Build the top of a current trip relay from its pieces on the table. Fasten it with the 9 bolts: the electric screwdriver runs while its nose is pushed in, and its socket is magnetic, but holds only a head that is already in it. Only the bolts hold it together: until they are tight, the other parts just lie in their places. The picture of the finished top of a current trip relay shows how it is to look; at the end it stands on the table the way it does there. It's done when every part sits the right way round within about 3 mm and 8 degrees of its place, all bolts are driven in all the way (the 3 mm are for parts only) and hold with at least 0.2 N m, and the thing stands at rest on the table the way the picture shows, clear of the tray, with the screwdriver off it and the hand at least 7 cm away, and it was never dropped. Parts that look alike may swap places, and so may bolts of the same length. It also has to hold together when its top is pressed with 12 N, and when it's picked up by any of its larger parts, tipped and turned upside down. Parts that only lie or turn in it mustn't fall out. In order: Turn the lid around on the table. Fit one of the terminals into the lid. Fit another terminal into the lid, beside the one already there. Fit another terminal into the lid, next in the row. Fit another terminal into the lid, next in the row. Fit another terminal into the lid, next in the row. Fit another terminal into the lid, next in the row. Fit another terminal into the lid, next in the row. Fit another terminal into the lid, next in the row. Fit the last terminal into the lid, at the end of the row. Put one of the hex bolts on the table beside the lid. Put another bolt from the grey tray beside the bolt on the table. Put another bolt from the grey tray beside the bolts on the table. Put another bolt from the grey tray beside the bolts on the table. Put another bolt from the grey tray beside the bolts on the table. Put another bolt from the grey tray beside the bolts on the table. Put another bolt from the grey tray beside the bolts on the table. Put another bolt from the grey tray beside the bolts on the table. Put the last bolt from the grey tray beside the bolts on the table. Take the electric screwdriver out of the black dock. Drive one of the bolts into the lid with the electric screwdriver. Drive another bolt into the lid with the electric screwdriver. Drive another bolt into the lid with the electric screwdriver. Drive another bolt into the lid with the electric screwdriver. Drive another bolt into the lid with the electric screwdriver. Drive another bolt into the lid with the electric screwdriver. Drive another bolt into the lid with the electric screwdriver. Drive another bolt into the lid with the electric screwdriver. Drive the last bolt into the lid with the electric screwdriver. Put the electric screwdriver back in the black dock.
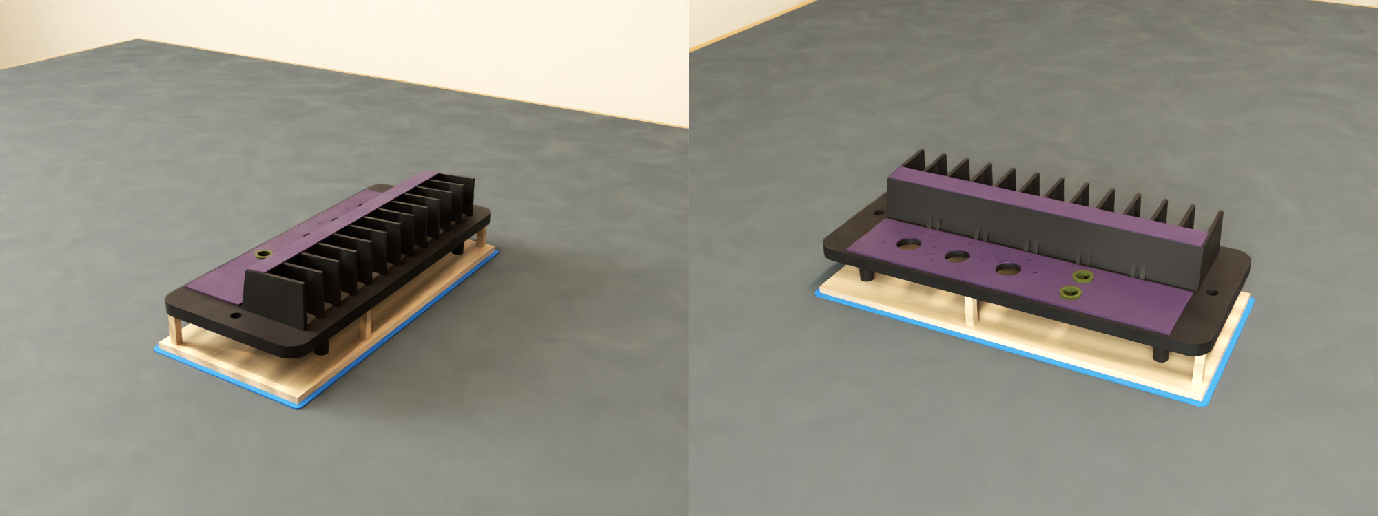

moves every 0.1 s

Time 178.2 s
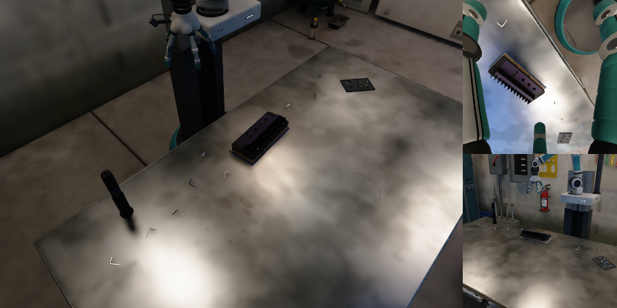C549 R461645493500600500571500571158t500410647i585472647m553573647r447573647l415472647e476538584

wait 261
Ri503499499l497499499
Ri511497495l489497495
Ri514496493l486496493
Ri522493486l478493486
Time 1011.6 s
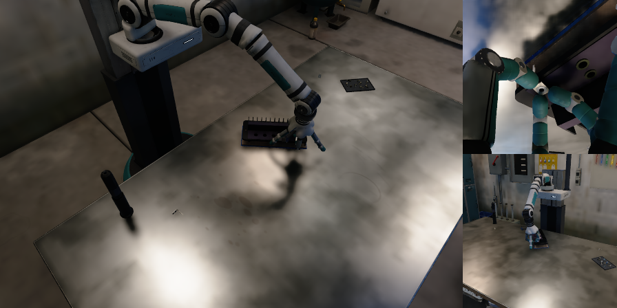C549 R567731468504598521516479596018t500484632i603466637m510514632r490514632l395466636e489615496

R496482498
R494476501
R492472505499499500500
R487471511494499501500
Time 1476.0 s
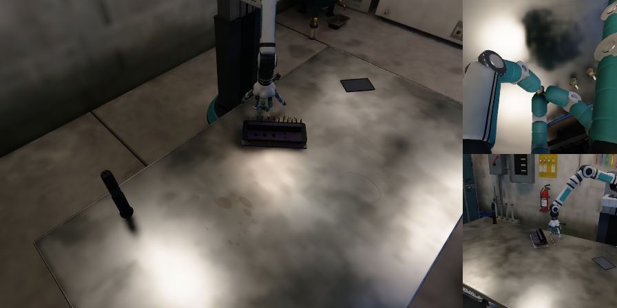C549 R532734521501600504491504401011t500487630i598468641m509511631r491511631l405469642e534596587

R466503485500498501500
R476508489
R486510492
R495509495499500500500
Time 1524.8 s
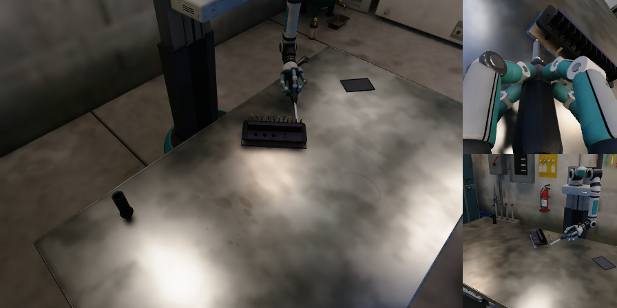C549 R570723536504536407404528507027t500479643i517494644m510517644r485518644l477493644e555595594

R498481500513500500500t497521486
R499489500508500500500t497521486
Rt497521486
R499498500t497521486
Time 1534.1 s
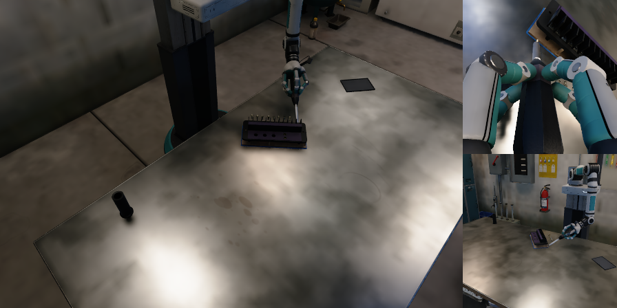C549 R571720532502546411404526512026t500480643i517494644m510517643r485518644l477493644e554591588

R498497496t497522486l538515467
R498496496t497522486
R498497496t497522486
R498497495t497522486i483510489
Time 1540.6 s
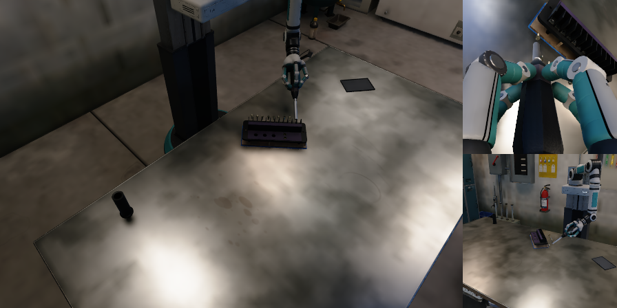C549 R571716538501551414404525513026t500479643i517494644m510517643r486518644l477493644e553584592

R494498495500496500500t497523484
R491499491500494499500t497523485r517462466
R490499488500493499500t497523485
R492499488500494500500t497523484
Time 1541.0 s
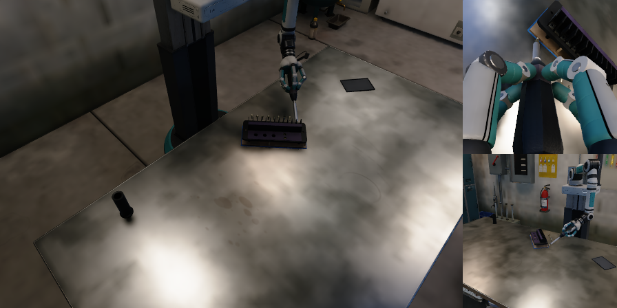C549 R568716534508551414404526506026t500479643i517494644m510517643r485518644l477493644e553583589

R495499490500496500500t497523484
R497500493t497523484
R499499496t497523484
R500498498t497523484
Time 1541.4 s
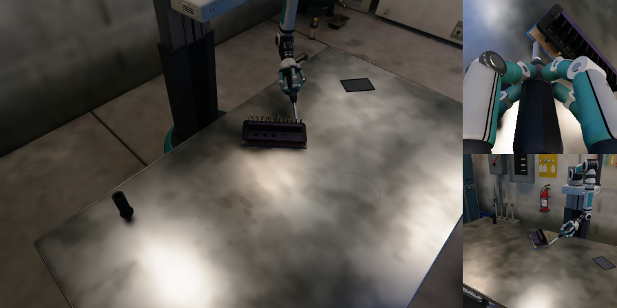C549 R568717531511551415403526503026t500479643i517494644m510517643r485518644l477493644e552583585

R499498499t497523484
Rt497523484
Rt497523484
Rt497523484
Rt497523484
Rt497523484
R499499500t497523484
R498500500t497523484
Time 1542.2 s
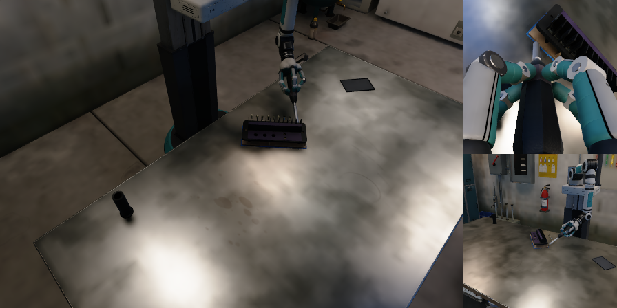C549 R567717530511551415403526503026t500479643i517494644m510517643r485518644l477493644e552583585

R498501499t497523484
Rt497523484
R499499499t497523485l538514469
Rt497523485
R499499499t497523485
Rt497523485
Rt497523485
Rt497523485
Rt497523485
Rt497523485
Rt497523485
Rt497523485m484478482
Rt497523485
Rt497523484r516462466
Rt497523484
Rt497523485
Rt497523485
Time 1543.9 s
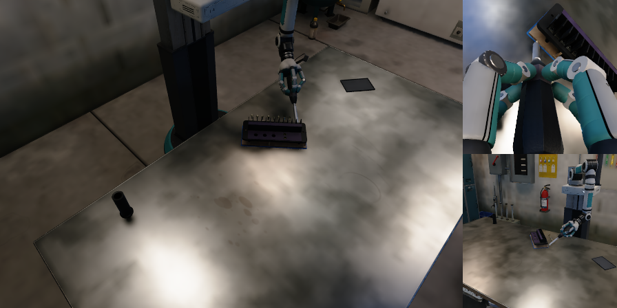C549 R567717530511551415403526503026t500479643i517494644m510517643r485518644l477493644e552584585

Rt497523485
Rt497523484i481510486
Rt497523484
Rt497523484
Rt497523485
R498500500t497523485l538515469
Rt497523484
R499501500t497523484
R499502500t497523485
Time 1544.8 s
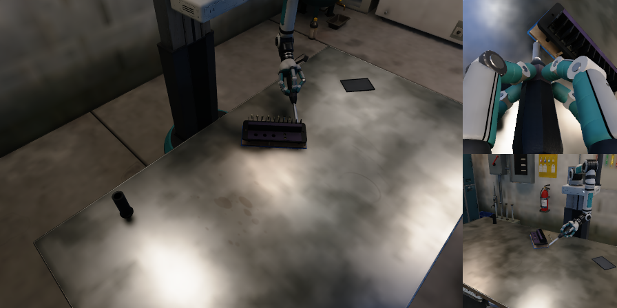C549 R567718530511551415403526503026t500479643i517494644m510517643r485518644l477493644e552584585

Rt497523484
Rt497523484
R498500499t497523484
R498502500498500499500t497523484
R498504500496500499500t497523484
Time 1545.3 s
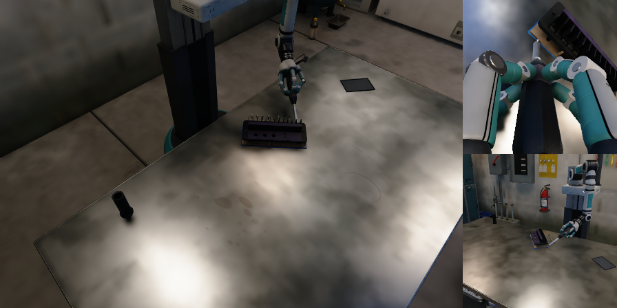C549 R567718531511550414403526503026t500479643i516494644m510517643r485518644l477493644e553586585

R499505500495500499500t497523484
R499504499496500499500t497523485
R499501497t497523485
R499498496499500500500t497523484m485478482
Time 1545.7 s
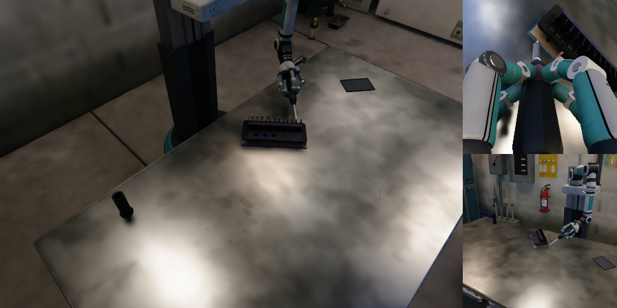C549 R567720531512545412404527501026t500479643i517494644m510517643r485518644l477493644e554590587

R499497495t497523484
R499497496t497523484
R499497496t497523484
R499497496t497523484
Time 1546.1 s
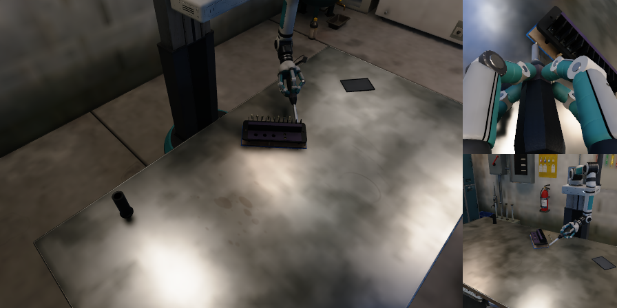C549 R567719531512546412404527501026t500479643i517494644m510517643r485518644l477493643e554589586

R499496496t497523485
R499496497t497523485
R499496497t497523484r516462467
R499497496t497523484
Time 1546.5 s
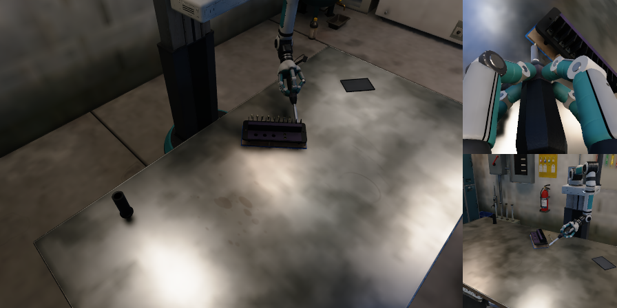C549 R567718530512546412404527501026t500479643i517494644m511517643r485518644l477493643e553588586

R499497496t497523484i480511485
Rt497523484
R499499499t497524484
R499500502t497524484
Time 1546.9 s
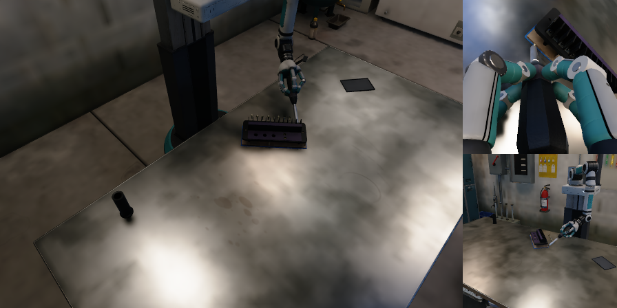C549 R567718530512546412404527501026t500479643i517494644m511517643r485518644l477493643e553587586

R499500505t497523484
R498498507t497523484
R497495509501500500500t497523484l538514469
R497493511503500500500t497523484
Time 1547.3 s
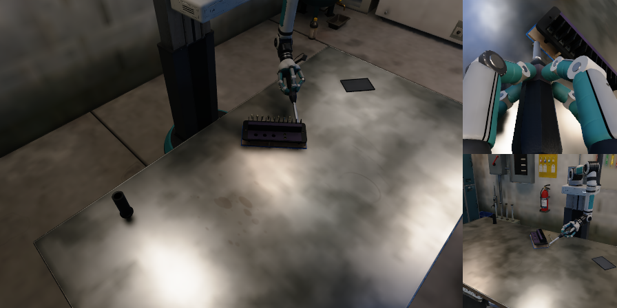C549 R567718533512547412404527501026t500479643i517494644m510517643r485518644l477493644e553587588

R498493510503501500500t497523484
R499495508t497523484
R499497506501500500500t497523484
R498498505t497523484i480510486
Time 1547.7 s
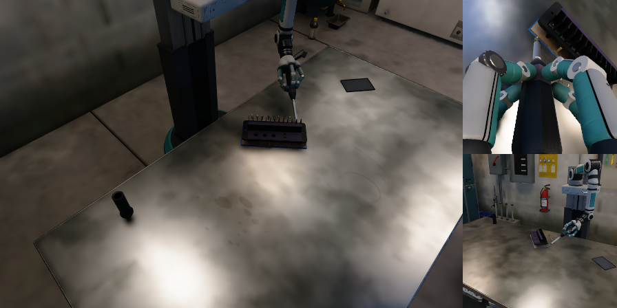C549 R567716536511549414404527503026t500479643i517494644m510517643r485518644l477493644e553584591

Rt497523484
Rt497523484
Rt497523484
Rt497523484
Rt497523484
Rt497523484
Rt497523484l538515468
Rt497523484
Rt497523484
Rt497523484
Rt497523484
Rt497523484
Rt497523484
Rt497523484
Rt497523484
Rt497523484
Rt497523484
Rt497523484
Rt497523484
Rt497523484
Rt497523484
Rt497523484
Rt497523484
Rt497523484
Rt497523484
Rt497523484
Rt497523484
Rt497523484
Rt497523484
Rt497523484
Rt497523484
Rt497523484
Rt497523484
Rt497523484
Rt497523484
Rt497523484
Rt497523484
Rt497523484
Rt497523484
Rt497523484
Rt497523484
Rt497523484
Rt497523484
R500498500t497523484i480509486
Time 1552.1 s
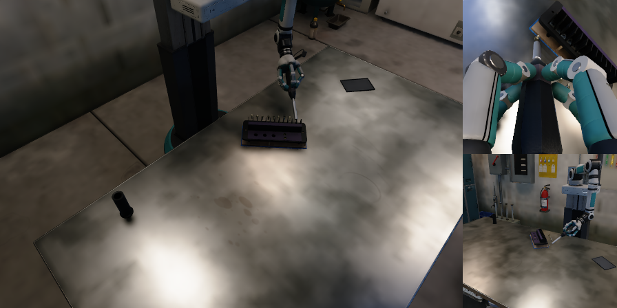C549 R567716537511549414404527503026t500479643i517494644m510517643r485518644l477493644e553584591

R503499498501502500500t497523484
R507499494502505500500t497523484
R511500491503507500500t497523484
R513500489503508500500t497523484
